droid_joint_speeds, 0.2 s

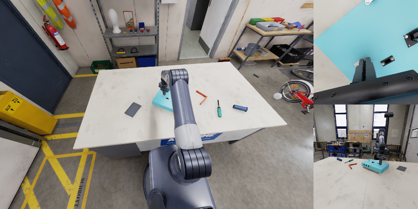R joints 0 77 43 0 61 -132, 686 3 81, -1 0 -100, -74 -67 1, 5. Torso joints 586. Base. Head -6 54. Camera 14 146 843, 58 -6 -81, -10 -99 0

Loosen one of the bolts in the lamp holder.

[-0.01, 0.00, 0.00, 0.00, 0.00, 0.01, 1.00, 0.000, 0.000, 0.000, 0.00, 0.00, 0.00]
